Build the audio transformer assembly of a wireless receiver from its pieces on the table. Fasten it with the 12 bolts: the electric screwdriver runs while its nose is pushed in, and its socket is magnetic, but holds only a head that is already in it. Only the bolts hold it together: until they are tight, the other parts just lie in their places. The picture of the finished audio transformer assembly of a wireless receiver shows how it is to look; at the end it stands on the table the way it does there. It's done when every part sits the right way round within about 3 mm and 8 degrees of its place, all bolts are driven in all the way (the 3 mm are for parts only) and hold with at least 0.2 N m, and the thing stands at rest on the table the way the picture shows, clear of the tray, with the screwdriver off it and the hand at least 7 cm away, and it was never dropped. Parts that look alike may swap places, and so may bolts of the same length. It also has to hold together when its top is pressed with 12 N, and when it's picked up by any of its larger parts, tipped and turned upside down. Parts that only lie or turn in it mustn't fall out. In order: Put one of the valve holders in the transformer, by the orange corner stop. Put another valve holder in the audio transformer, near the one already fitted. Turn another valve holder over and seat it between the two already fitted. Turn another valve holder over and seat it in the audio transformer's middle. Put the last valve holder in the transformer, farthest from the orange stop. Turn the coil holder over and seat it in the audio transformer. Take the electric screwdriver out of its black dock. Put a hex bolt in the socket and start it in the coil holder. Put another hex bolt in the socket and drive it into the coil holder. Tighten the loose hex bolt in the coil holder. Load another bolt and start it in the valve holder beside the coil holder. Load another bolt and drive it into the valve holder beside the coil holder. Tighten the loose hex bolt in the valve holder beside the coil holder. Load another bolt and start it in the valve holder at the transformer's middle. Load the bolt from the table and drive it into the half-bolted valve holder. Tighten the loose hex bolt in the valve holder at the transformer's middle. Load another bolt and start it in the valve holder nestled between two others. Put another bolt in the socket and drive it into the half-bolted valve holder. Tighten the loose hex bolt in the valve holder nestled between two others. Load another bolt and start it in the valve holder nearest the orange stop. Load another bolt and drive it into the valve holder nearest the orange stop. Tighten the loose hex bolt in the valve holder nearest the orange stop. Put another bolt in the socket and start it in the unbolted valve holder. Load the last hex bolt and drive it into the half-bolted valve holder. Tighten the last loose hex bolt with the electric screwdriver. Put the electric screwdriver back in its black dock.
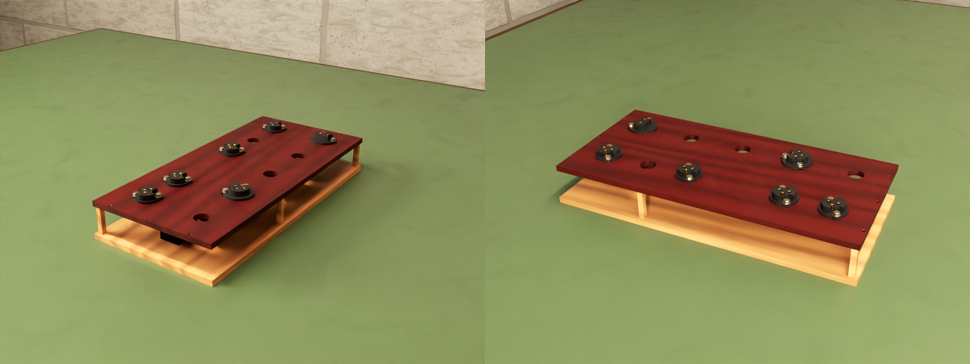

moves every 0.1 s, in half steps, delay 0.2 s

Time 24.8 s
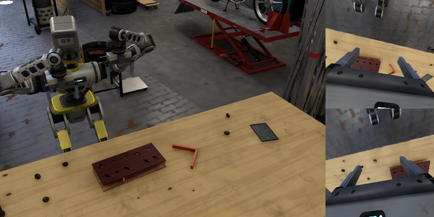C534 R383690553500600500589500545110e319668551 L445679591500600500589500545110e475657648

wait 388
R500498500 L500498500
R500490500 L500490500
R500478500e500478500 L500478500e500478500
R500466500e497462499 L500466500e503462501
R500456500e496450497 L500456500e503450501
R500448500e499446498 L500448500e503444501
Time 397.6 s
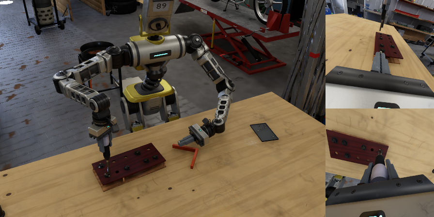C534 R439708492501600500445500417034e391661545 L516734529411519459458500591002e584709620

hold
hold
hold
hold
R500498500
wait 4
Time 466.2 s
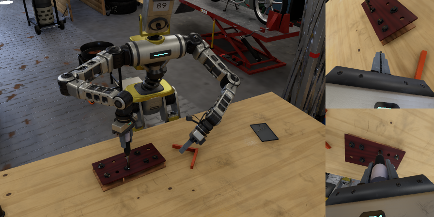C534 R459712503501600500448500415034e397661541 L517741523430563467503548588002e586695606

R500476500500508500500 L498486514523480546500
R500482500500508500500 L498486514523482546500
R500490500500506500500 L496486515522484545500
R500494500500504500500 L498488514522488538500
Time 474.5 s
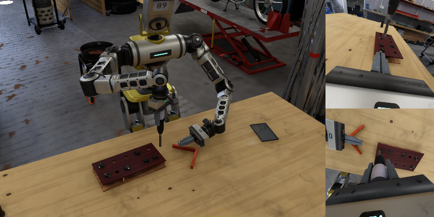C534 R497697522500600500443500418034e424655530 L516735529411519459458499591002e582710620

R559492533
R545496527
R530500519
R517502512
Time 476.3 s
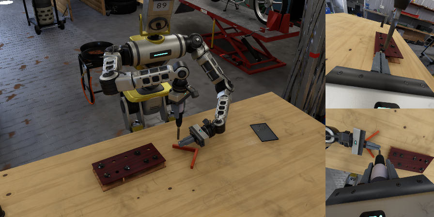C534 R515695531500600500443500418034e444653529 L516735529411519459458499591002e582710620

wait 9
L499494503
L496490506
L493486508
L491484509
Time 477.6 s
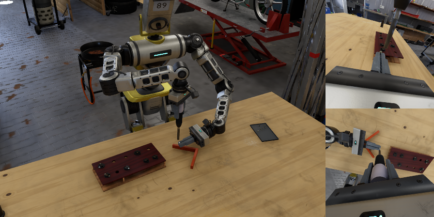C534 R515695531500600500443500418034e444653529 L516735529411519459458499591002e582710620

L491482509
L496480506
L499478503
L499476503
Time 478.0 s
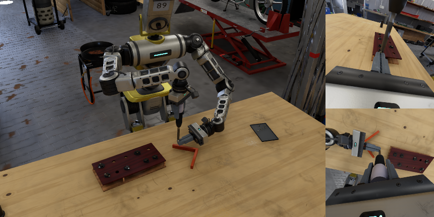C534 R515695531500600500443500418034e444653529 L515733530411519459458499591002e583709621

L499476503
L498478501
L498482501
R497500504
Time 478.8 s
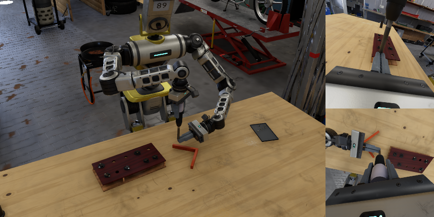C534 R515694530501600500443500418034e444653529 L515730531411520459458499591001e585708621

R498496505500500500500
hold
hold
R499494503
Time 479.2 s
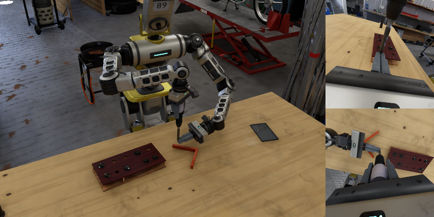C534 R515695531500600499443500418034e444653529 L515731530411520459458499591001e584708621

L501492502
hold
hold
hold
hold
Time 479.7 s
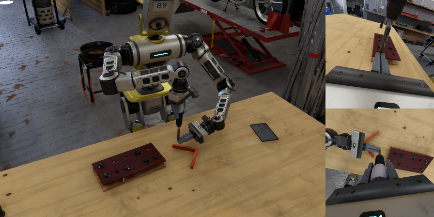C534 R515695530501600499443500418034e444653529 L515731530411520459458499591001e584708621

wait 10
L498492501500500500516
hold
hold
L498494505
L501494506
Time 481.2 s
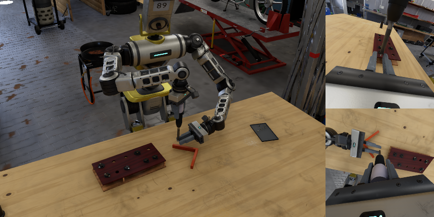C534 R515695531500600500443500418034e444653529 L515731530411520459458499591017e584708621

L504494507
L513492512
L527492518497500499500
R494492501 L543494523496500493500
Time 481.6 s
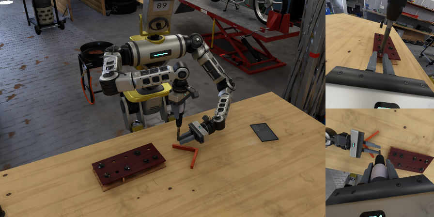C534 R515695531500600500443500418034e444653529 L516731531411520459458499591017e585708622

R485492496 L562496529495502485500
R468494489 L579500537490506476491
R449496483 L588504545486508467500
R433498478 L591506548485512461500
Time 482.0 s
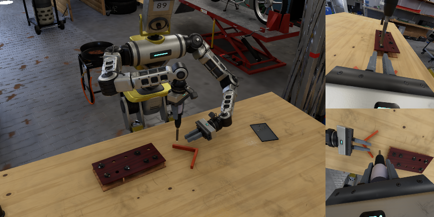C534 R513695530500600500443500418034e443654529 L527732536412525459459505591017e590706627

R417500472 L594508549484516454500
R409504470 L597510550483518453500
R408506468 L597512550485520452500
R410506467 L598510547486522454500
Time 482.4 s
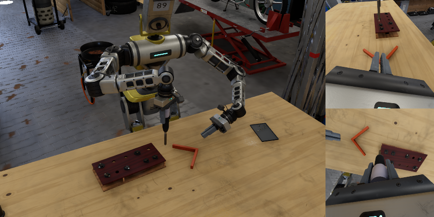C534 R498697523501600500443500418034e429655529 L548735546420547463473527593006e600697636

R409502465 L598510547488526454500
R404502465 L600508548488528454500
R402506466 L600508548491528455500
R408510468 L601506550494530456500
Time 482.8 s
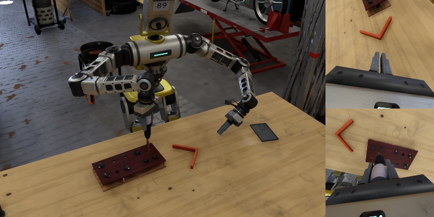C534 R478700515501600500443500418034e411658534 L569739556434570470502541591006e606689643

R419514472 L600506553494532456500
R435516477 L598504553496534457500e513460521
R454518485 L598506552499534458500
R470520493 L598506549500536460500
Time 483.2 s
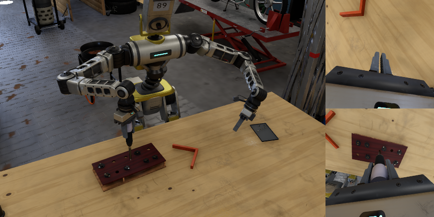C534 R459705508501600500443500418034e397659541 L592742567455587479536539585006e609682649

R484518499 L599508551504538462500
R495512503 L597506550506538463500
R499504503 L598506547506536463500
L589510543507532470500
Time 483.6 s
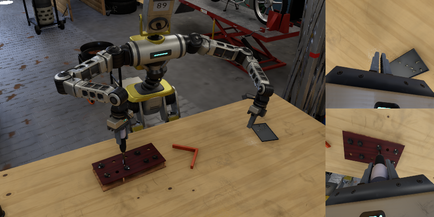C534 R454711506500600500443500418034e392661544 L614745577477597490567523570006e610677652

R499494503 L570520537508526476500
L548526525506518481500
L529530517504512489500
L512526510502506495500
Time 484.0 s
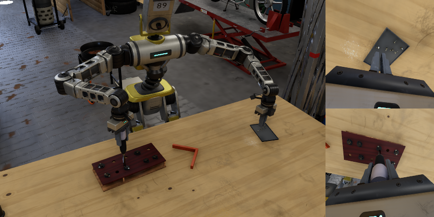C534 R454712506500600500443500418034e392661544 L631750586497600499584503554006e611676653

L503516505
L499504503
hold
L497494504
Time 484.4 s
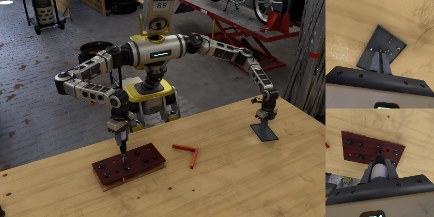C534 R454712506500600500443500418034e393661544 L634756587500600501586500551006e610678651

hold
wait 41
L497496504
R498492505 L496498504499502498500
L496502504
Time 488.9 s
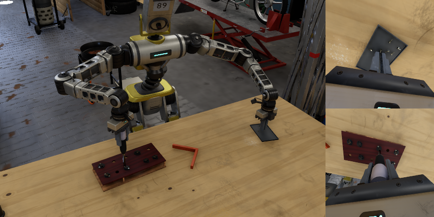C534 R454712506500600500443500418034e392661544 L634756587500600501586500551006e610678651

R500492504 L497504504
R500494504 L499504503
R500500504 L499500503
R499502503
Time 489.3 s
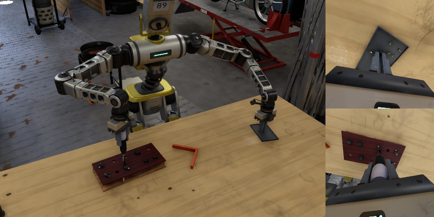C534 R455713506500600500443500418034e393661544 L634758587501600501587499550006e610679651

R499502503
R499502503
R497494504 L499496503
hold
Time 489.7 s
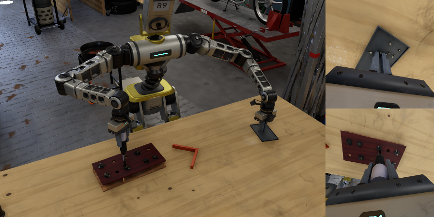C534 R455714506500600500443500418034e393662544 L634759587501600501587499550006e610679651

hold
R500496504
hold
hold
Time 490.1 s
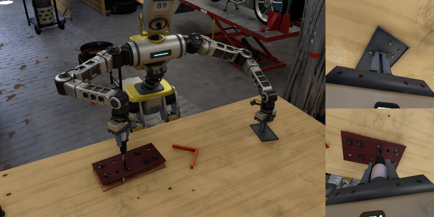C534 R455714506500600500443500418034e393662544 L634759587500600500587499550006e610679651

hold
hold
hold
hold
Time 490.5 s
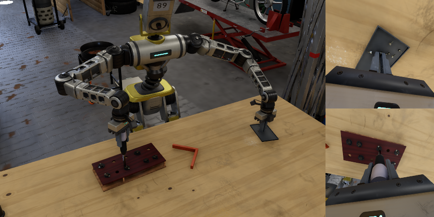C534 R455714506500600500443500418034e393662544 L634759587500600500587499550006e610679651

hold
hold
hold
hold
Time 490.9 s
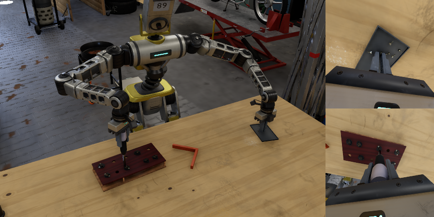C534 R455714506500600500443500418034e393662544 L634759587501600500587499550006e610679651

hold
hold
hold
hold
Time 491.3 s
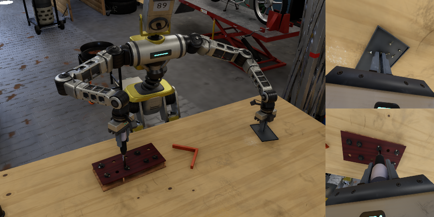C534 R455714506500600500443500418034e393662544 L634759587500600500587499550006e610679651

hold
hold
hold
hold
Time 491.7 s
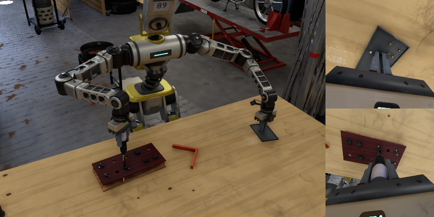C534 R455714506500600500443500418034e393662544 L634759587500600500587499550006e610679651

hold
hold
hold
hold
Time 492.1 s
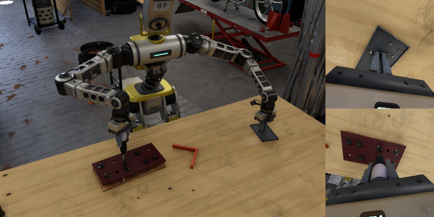C534 R455714506500600500443500418034e393662544 L634759587500600500587499550006e610679651

hold
hold
hold
hold
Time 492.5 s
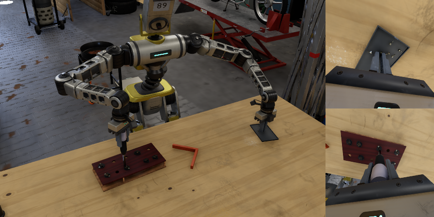C534 R455714506500600500443500418034e393662544 L634759587500600500587499550006e610679651

hold
hold
hold
hold
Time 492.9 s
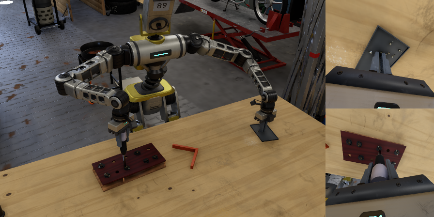C534 R455714506500600500443500418034e393662544 L634759587501600500587499550006e610679651

hold
hold
hold
L497496504500500500494
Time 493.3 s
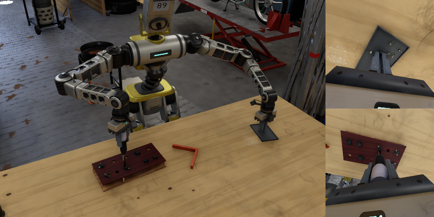C534 R455714506500600500443500418034e393662544 L634759587500600500587499550006e610679651

hold
L500496504499500498500
hold
hold
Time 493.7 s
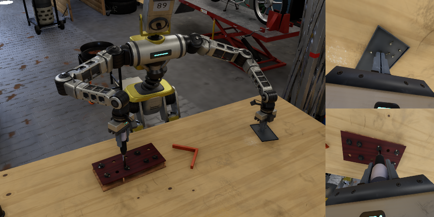C534 R455714506500600500443500418034e393662544 L634759587500600501587499550001e610679651

R497502504 L500494504
R497506504 L499488503
R498508505 L496474502500498500500
R498510505 L490460498498498501500
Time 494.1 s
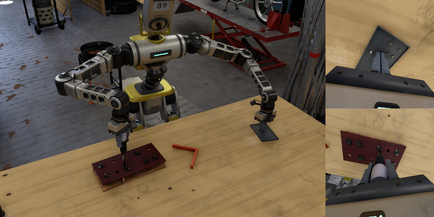C534 R455714506500600501443500418034e393662544 L634759587501600500587499550001e610679651

R497512504 L476452492496492506500
L459450485495486512500
L441456476493480517500
L424468469492474524500
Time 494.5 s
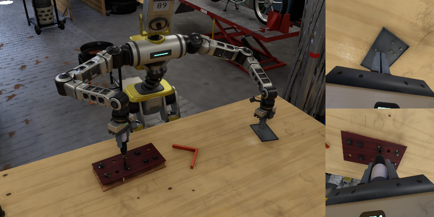C534 R455715506501600501443501418034e393662544 L630752585497600499584503554002e610677652

L411476462492470529500
L404478456491468531500
L400482456494466532500
L400484456496466536500
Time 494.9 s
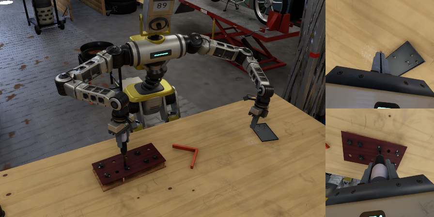C534 R455715506501600501443501418034e393662544 L614747577480598492570520569002e610677652

L402484455498468537500
L401482454498468537500
L400482456500470536500
R495512507 L401480458503470537500
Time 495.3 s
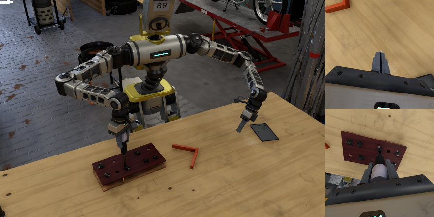C534 R455715506501600501443502418034e393662544 L592745567459589482542536583002e609681648

L401480458504472538500
R494514505 L402482457506474539500
L403482459508476538500
L403478459508476538500
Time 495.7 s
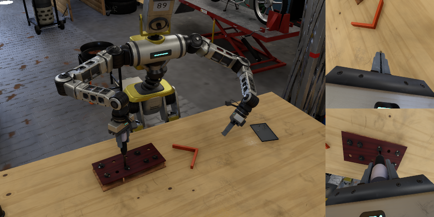C534 R455715506501600501443501418034e393662544 L571742556440575473512542590002e606687643

L403480459509476540500e478530471
L402482457510478542500
L402482457512482541500
R495512503 L402480457514484542500
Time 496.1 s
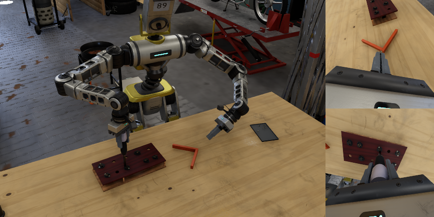C534 R455715506501600500443501418034e393662544 L550740546425557466484534593002e601695637

L407478457514486542500
R493512504 L411478457513486540500
L421482463513490534500
R494514505 L436484471510492529500
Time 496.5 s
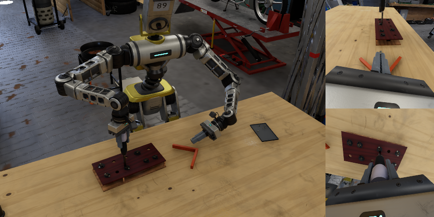C534 R455715506501600501443501418034e393662544 L529737536414535462465515593002e592704628

L454486480506494521500
L470488488504496513500
L485490496
hold
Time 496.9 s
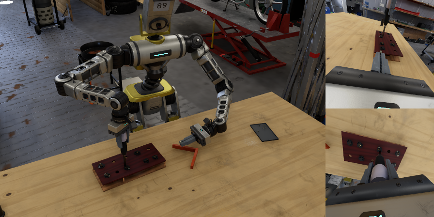C534 R455715506502600501443501418034e393662544 L517735530411520459458500591002e582711622

hold
hold
R494512505
hold
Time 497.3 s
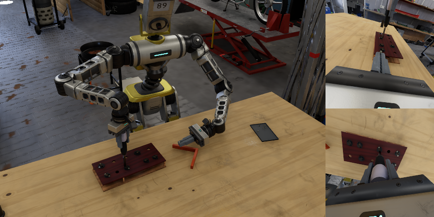C534 R455715506502600500443501418034e393662544 L516735529411520459458499591002e581711621

hold
hold
hold
hold
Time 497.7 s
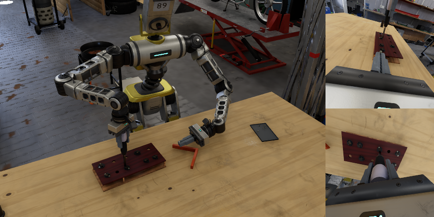C534 R455715506502600500443501418034e393662544 L516735529411520459458499591002e581711621

R494506505
R496498504499496503500
R496492504499492503500
R496490504499490503500
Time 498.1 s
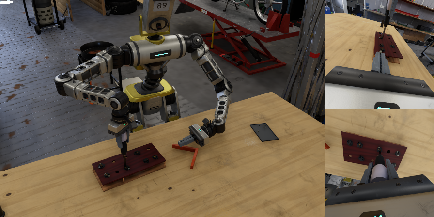C534 R455715506502600500443501418034e393662544 L516735529411520459458499591002e581711621

R496486504
R498480505
R497472504
R499470503
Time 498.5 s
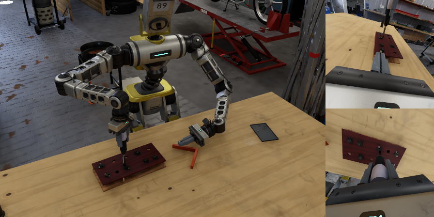C534 R455713506501600500447500415034e393662544 L516735529411520459458499591002e581711621

R507478496500504500500
R518488491500506500500
R521496492497508499500
R515502495497508499500
